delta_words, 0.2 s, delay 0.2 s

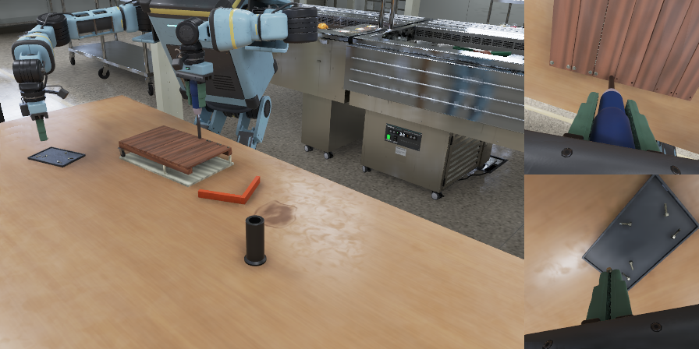R -694 557 1408, 0 100 0, 50 0 -87, 2. L -199 442 1395, 1 100 0, -80 1 60, 34. Base. Camera 619, 0 44 90, 100 0 0

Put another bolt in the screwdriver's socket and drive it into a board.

R right 37 up 11 away 2 tipaway 1 tipright 11 open 1 L left 21 up 5 away 1 tipright 10 close 14 B500500500
